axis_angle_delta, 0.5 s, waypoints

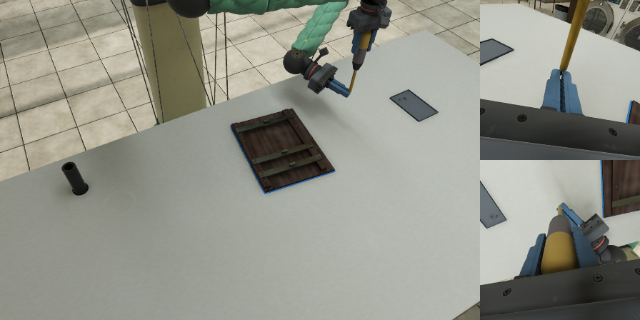R 706 336 292, 0 0 -100, -14 -99 0, 35. L 694 332 115, 89 41 -19, 42 -91 0, 3. Base. Camera 1433 -460 966, -58 30 -76, 47 88 -1

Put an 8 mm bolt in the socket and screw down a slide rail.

right position: 0.0 -0.1 -0.4; rotation: -0.13 -0.99 -0.10 0.1; gripper: 2.5
left position: 0.1 0.0 0.0; rotation: 0.41 -0.91 0.00 11.1; gripper: 0.5
base: 0.0 0.0 0.0
